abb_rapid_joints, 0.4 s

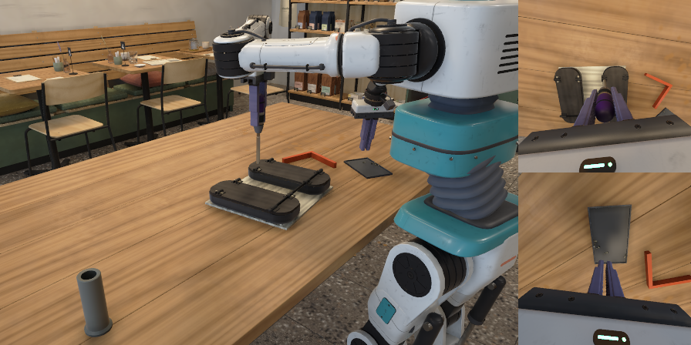R joints 63 40 -82 106 56 -87 91, 464 -183 62, 18 -8 -98, 42 91 0, 7. L joints 85 38 -80 85 85 -96 -102, 527 214 204, 1 0 -100, 52 -86 0, 32. Torso joints 388. Base. Camera -483 880 565, 76 -51 -40, -55 -83 0
T_ROB_R: MoveAbsJ [63.2,39.8,-82.0,105.8,56.3,-86.7,90.8], vmax, fine, tool0;
T_ROB_R: g_MoveTo 6.8;
T_ROB_L: MoveAbsJ [84.7,38.0,-80.2,85.3,84.8,-96.0,-102.1], vmax, fine, tool0;
T_ROB_L: g_MoveTo 32.0;
Set_torso [387.9];
Set_base [0.0,0.0,0.0];

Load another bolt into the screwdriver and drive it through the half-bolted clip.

T_ROB_R: MoveAbsJ [59.3,34.9,-78.0,100.8,53.8,-94.4,119.1], vmax, fine, tool0;
T_ROB_R: g_MoveTo 8.4;
T_ROB_L: MoveAbsJ [84.8,38.0,-80.1,85.3,84.9,-96.2,-102.1], vmax, fine, tool0;
T_ROB_L: g_MoveTo 0.0;
